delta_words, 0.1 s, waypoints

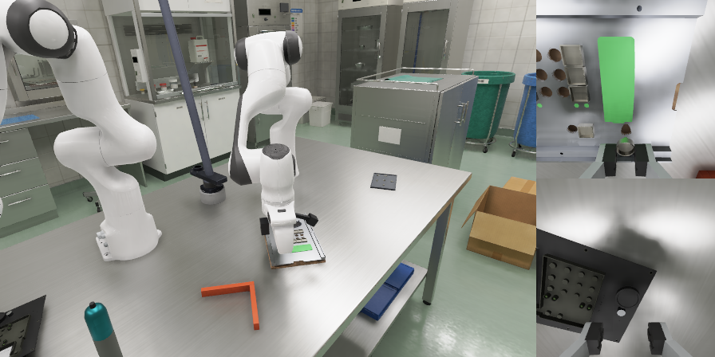R -668 517 541, 15 99 8, -72 5 69, 41. L 6 541 756, 0 100 0, 13 0 -99, 16. Camera 585, -2 41 91, 100 5 0

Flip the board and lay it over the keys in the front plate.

R up 1 tipaway 0 open 3 L right 0 close 15
